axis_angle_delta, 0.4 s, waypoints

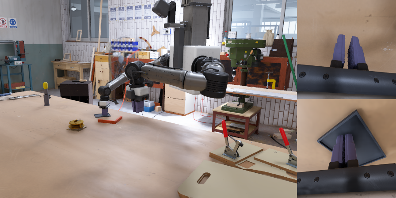R 435 -499 15, 0 0 -100, 51 86 0, 2. L 490 330 262, -8 -3 -100, -34 94 0, 10. Base. Camera 894 1362 557, -39 -89 -22, -92 40 1

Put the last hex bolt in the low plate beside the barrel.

right position: -0.1 0.0 0.8; rotation: -0.68 0.65 0.34 0.1; gripper: 0.2
left position: 0.0 0.0 0.0
